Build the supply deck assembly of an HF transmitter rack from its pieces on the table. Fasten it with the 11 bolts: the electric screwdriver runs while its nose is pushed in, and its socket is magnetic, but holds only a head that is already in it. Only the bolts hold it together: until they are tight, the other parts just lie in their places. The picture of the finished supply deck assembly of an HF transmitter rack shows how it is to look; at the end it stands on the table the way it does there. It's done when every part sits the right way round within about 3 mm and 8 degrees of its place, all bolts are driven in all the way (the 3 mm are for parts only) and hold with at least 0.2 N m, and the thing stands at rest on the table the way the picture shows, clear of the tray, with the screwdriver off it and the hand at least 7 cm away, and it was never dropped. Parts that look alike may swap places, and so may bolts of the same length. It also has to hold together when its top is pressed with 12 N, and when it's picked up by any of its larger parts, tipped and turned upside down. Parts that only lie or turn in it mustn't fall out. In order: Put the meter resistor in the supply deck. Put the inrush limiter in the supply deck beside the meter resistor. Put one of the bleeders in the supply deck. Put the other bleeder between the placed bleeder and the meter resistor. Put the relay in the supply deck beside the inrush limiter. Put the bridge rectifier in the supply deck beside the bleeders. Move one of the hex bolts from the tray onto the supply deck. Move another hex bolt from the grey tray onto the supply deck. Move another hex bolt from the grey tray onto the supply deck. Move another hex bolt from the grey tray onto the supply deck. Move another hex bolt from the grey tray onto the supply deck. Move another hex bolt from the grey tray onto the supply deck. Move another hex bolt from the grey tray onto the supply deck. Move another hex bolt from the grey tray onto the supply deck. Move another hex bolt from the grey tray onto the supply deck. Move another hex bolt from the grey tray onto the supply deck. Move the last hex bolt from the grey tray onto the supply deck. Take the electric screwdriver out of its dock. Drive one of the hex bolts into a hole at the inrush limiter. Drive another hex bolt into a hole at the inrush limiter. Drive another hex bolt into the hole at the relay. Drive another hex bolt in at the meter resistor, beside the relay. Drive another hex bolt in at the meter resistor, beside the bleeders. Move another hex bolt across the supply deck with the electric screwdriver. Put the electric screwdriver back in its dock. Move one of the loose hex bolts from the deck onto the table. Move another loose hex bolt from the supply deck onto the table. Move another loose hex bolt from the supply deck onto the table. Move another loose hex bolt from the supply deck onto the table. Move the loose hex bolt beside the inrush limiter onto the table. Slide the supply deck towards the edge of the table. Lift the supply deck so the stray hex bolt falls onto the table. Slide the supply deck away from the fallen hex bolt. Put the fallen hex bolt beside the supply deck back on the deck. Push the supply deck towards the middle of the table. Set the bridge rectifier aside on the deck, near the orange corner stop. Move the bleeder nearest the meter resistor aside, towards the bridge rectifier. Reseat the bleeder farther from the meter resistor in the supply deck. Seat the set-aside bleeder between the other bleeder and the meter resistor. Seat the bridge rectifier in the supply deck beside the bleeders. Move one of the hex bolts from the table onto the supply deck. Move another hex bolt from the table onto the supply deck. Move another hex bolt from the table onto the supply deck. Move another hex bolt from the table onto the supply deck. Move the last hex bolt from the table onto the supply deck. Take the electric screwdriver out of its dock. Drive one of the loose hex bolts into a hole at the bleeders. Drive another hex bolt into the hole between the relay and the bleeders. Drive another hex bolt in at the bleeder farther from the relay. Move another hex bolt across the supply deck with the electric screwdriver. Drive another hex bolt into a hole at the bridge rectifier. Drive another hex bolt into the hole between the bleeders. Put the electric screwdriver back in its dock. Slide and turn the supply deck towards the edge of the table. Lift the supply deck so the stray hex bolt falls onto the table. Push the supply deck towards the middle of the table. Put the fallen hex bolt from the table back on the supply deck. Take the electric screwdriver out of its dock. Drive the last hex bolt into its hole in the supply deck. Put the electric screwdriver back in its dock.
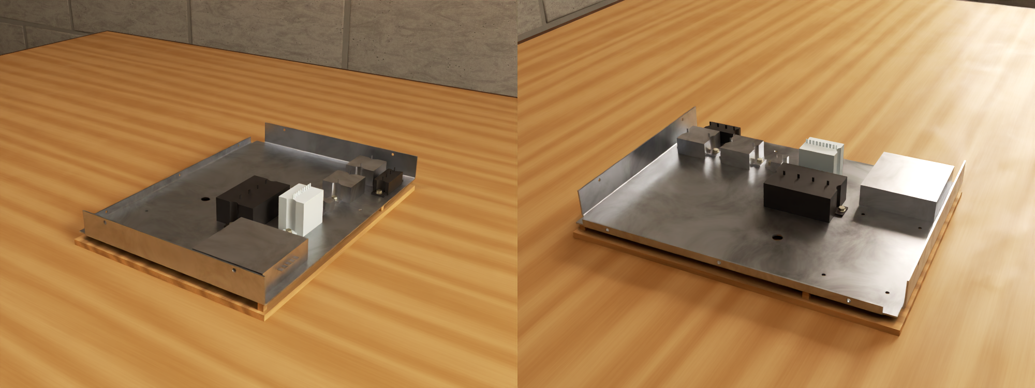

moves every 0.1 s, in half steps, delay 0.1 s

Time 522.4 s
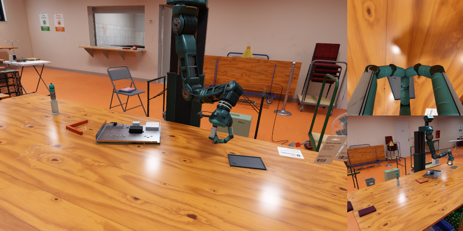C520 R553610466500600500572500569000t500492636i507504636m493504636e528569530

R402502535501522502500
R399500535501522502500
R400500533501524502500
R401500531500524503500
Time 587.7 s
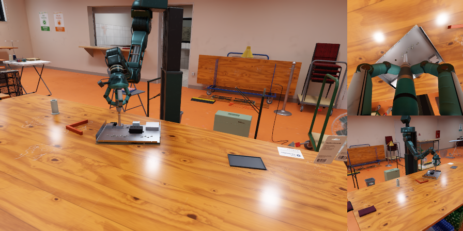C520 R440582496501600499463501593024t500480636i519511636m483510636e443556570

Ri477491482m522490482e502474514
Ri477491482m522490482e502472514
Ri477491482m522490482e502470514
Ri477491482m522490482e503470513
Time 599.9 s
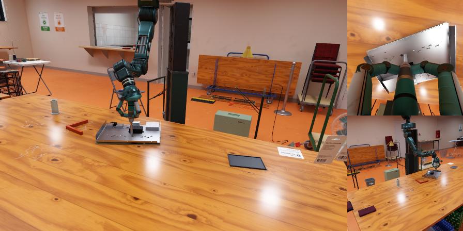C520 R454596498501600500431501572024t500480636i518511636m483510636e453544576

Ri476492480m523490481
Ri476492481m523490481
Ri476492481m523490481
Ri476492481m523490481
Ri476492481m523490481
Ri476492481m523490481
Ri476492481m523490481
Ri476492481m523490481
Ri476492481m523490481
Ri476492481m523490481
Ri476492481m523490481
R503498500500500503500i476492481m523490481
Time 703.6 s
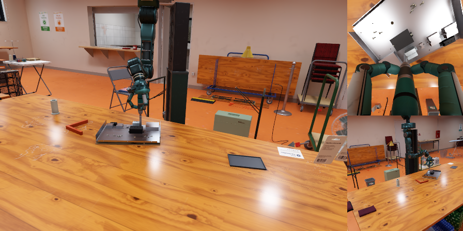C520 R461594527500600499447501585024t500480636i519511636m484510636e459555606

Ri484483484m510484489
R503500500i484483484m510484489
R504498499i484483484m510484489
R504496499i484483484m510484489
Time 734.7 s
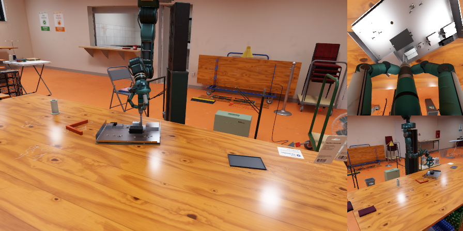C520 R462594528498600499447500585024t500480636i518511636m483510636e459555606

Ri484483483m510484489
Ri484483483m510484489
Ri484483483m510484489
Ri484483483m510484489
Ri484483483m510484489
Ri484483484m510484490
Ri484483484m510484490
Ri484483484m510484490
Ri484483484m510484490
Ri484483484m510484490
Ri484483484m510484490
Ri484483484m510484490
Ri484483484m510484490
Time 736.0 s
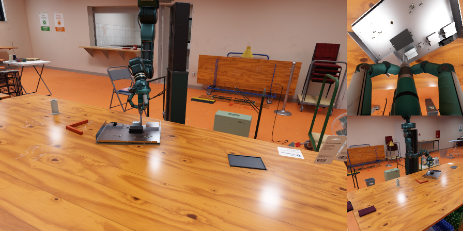C520 R462594528498600499447500585024t500480636i518511636m483510636e459555606

Ri484483484m510484490
Ri484483484m510484490
Ri484483484m510484490
Ri484483484m510484490
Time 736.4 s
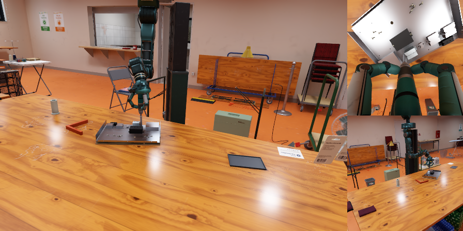C520 R462594528498600499447500585024t500480636i518511636m483510636e459555606

Ri484483484m510484490
Ri484483484m510484490
Ri484483484m510484490
Ri484483484m510484489
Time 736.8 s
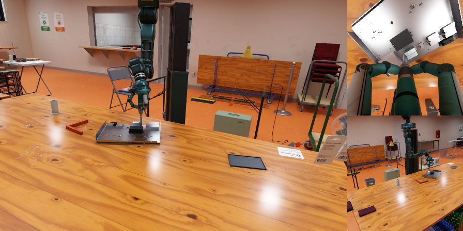C520 R462594528498600499447500585024t500480636i518511636m483510636e459555606

Ri484483484m511484489
Ri484483484m511484489
Ri484483484m511484489
Ri484483484m511484489
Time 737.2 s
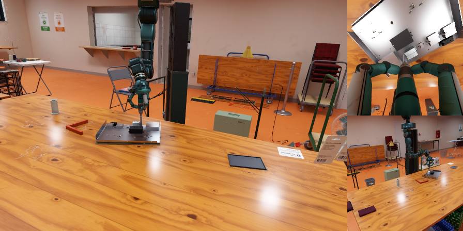C520 R462594528498600499447500585024t500480636i518511636m483510636e459555606

R501498502i484483484m511484489
R501496502500500503500i484483484m511484489
R501496502498500504500i484483484m511484489
R501496502499500506500i484483484m511484489
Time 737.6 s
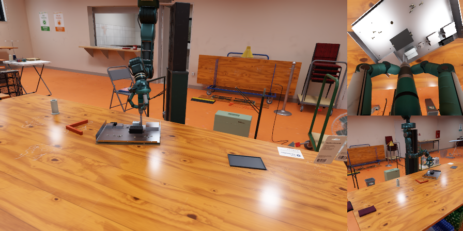C520 R462594528497600499447499585024t500480636i518511636m483510636e459555606

R501498502i484483484m511484489
R502498499500500503500i484483484m511484489
R500500497i484483484m511484489
R497500500i484483484m511484489
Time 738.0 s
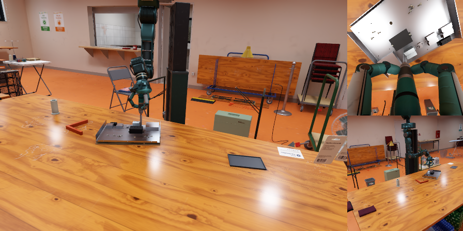C520 R462594528494600499447498585024t500480636i518511636m483510636e460556606

R496500501i484483484m511484489
Ri484483484m511484489
R497500500i484483484m511484489
Ri484483484m511484489
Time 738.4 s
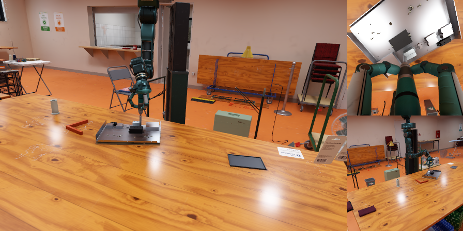C520 R461594528494600499447498585024t500480636i518511636m483510636e460556606

R498498501i484483484m511484489
R497498500i484483484m511484489
Ri484483484m511484489
R497500500i484483484m511484489
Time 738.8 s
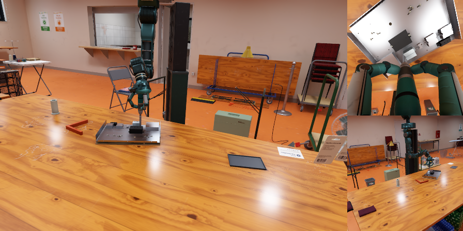C520 R461594528494600499447498585024t500480636i518511636m483510636e459556606

R498502501i484483484m511484489
Ri484483484m511484489
Ri484483484m511484489
R498498501500500500500i484483484m511484490
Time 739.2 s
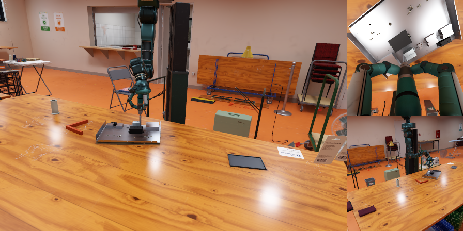C520 R461595528495600499447498585024t500480636i518511636m483510636e459556606

R498498501500500497500i484483484m511484490
R497500503501500494500i484483484m511484489
R496500501i484483484m511484489
Ri485483484m511484489
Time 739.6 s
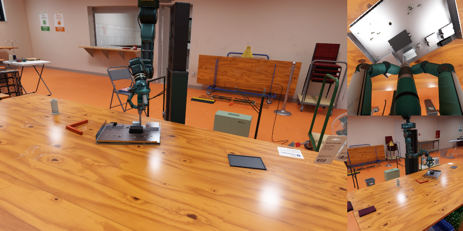C520 R461595528497600499447499585024t500480636i518511636m483510636e459556606

Ri485483484m511484489
R500498500500500500500i485483484m511484489
Ri485483484m511484489
Ri485483484m511484489
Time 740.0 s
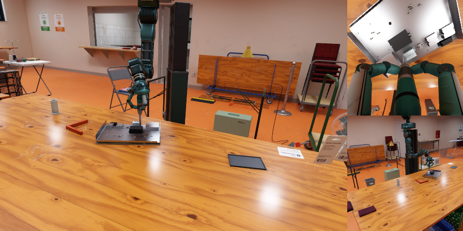C520 R460595528498600499447500585024t500480636i518511636m483510636e459556606

Ri485483484m511484489
Ri485483484m511484489
Ri485483484m511484489
Ri485483484m511484489
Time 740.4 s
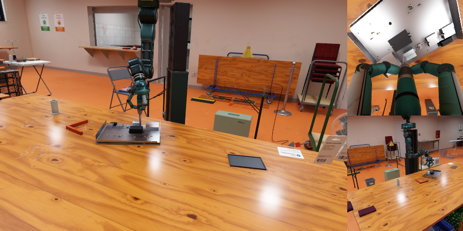C520 R460595528498600499447500585024t500480636i518511636m483510636e459556606

Ri485483484m511484489
Ri485483484m511484489
Ri485483484m511484489
Ri485483484m511484489
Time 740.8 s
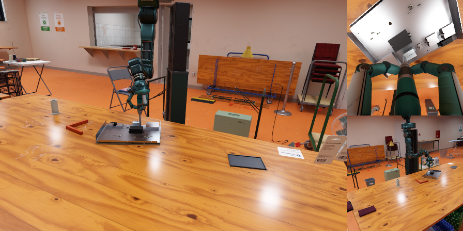C520 R460595528498600499447500585024t500480636i518511636m483510636e459556606

Ri485483484m511484489
Ri485483484m511484489
Ri485483484m511484489
Ri485483484m511484489
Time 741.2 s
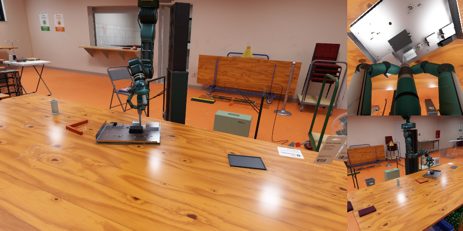C520 R460595528498600499447500585024t500480636i518511636m483510636e459556606

Ri485483484m511484489
Ri485483484m511484488
Ri485483484m511484488
Ri485483484m511484488
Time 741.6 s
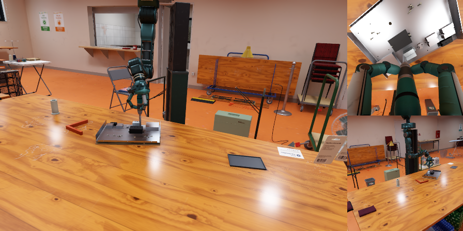C520 R460595528498600499447500585024t500480636i518511636m483510636e459556606

Ri485483484m511484488
Ri485483484m511484488
Ri485483484m511484488
Ri485483484m511484488
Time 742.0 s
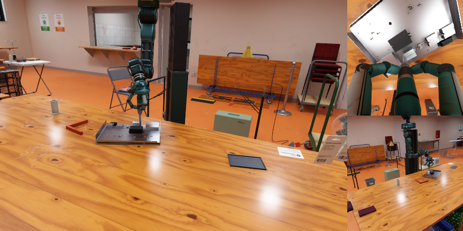C520 R460595528498600499447500585024t500480636i518511636m483510636e459556606

Ri485483484m511484488
Ri485483484m511484488
Ri485483484m511484488
Ri485483484m511484488
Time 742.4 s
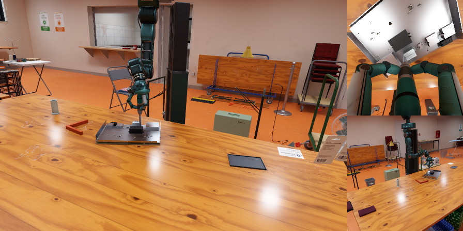C520 R460595528498600499447500585024t500480636i518511636m483510636e459556606

Ri485483484m511484488
Ri485483484m511484488
Ri485483484m511484488
Ri485483484m511484488
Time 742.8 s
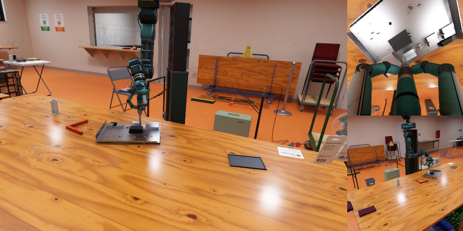C520 R460595528498600499447500585024t500480636i518511636m483510636e459556606

Ri485483484m511484488
Ri485483484m511484488
Ri485483484m511484488
Ri485483484m511484488
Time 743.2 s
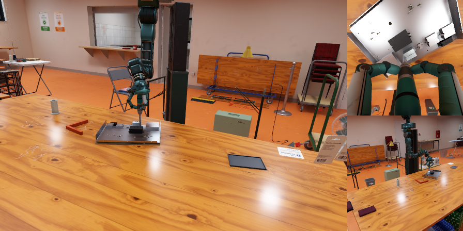C520 R460595528498600499447500585024t500480636i518511636m483510636e459556606

Ri485483484m511484488
Ri485483484m511484488
Ri485483484m511484488
Ri485483484m511484488
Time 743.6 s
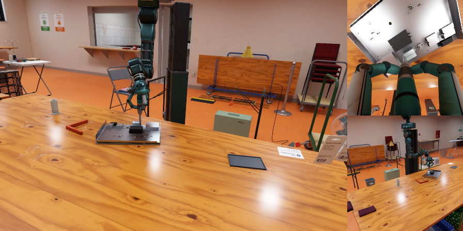C520 R460595528498600499447500585024t500480636i518511636m483510636e459556606

R501498502i485483484m511484488
R504498502i485483484m511484488
R506500501i485483484m511484488
R503500500i485483484m511484488
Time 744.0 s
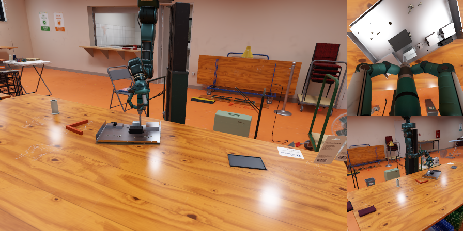C520 R461595528498600499447500585024t500480636i518511636m483510636e459556606

R498502501i485483484m511484488
R495502504i485483484m511484488
R496500501i485483485m511484489
R497500497t500514490i485483485m511484488
